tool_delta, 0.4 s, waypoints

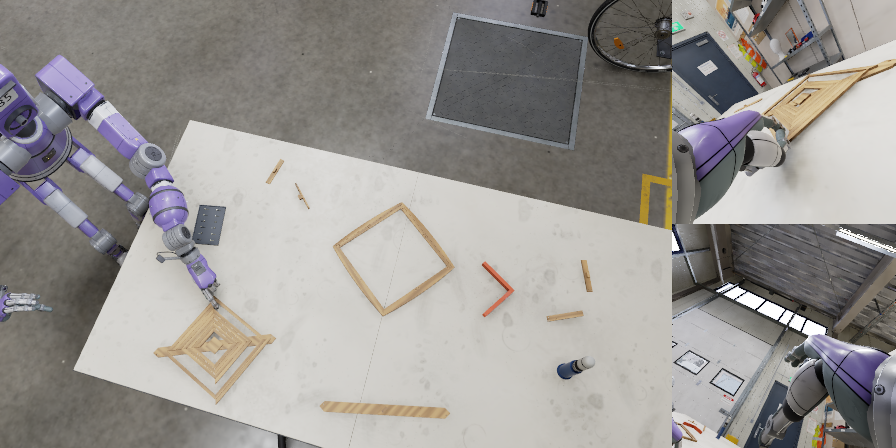R -887 1439 392, 98 21 -3, 21 -98 0, 96, tips 15 -12 123, 21 106 124, 4 106 125, -13 107 122. L -474 1685 499, 15 97 -19, -59 24 77, 0, tips 32 -78 95, 29 -110 121, 6 -40 64, -10 -38 59. Base. Camera 1689, -3 92 40, 100 3 0

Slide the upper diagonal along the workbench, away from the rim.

R500500500t500500500i500500500m500500500r500500500 L500502505500500500500t500500501i500499499m500500500r500500500 B500500500
